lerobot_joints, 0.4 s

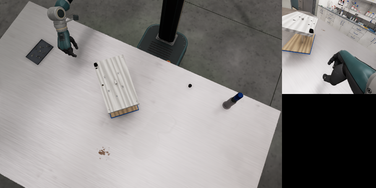R joints 32 53 -23 75 87 -62 -22, 592 -332 107, -4 30 -95, 92 37 7, 22, tips 15 21 125, 15 72 126, 6 44 74, -10 40 66, -22 39 59. Torso joints 695. Base. Camera 1006 275 1310, -28 -13 -95, -44 90 1
{"j1.pos": 32.1, "j2.pos": 53.0, "j3.pos": -23.3, "j4.pos": 75.5, "j5.pos": 86.9, "j6.pos": -61.5, "j7.pos": -21.9, "grip.pos": 23, "thumb_x.pos": 15.0, "thumb_y.pos": 21.2, "thumb_z.pos": 124.5, "index_x.pos": 15.4, "index_y.pos": 72.5, "index_z.pos": 125.5, "middle_x.pos": 6.1, "middle_y.pos": 43.8, "middle_z.pos": 74.3, "ring_x.pos": -9.9, "ring_y.pos": 40.1, "ring_z.pos": 65.7, "little_x.pos": -21.5, "little_y.pos": 38.9, "little_z.pos": 59.1, "t1.pos": 695.4, "forward.pos": 0.0, "left.pos": 0.0, "turn_left.pos": 0.0}

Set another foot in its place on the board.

{"j1.pos": 25.8, "j2.pos": 57.1, "j3.pos": -23.0, "j4.pos": 75.1, "j5.pos": 83.9, "j6.pos": -57.1, "j7.pos": -34.6, "grip.pos": 23, "thumb_x.pos": 15.1, "thumb_y.pos": 21.1, "thumb_z.pos": 124.5, "index_x.pos": 15.3, "index_y.pos": 72.6, "index_z.pos": 125.5, "middle_x.pos": 5.9, "middle_y.pos": 43.5, "middle_z.pos": 74.1, "ring_x.pos": -9.9, "ring_y.pos": 40.0, "ring_z.pos": 65.7, "little_x.pos": -21.5, "little_y.pos": 39.6, "little_z.pos": 58.4, "t1.pos": 695.4, "forward.pos": 0.0, "left.pos": -0.2, "turn_left.pos": 0.0}
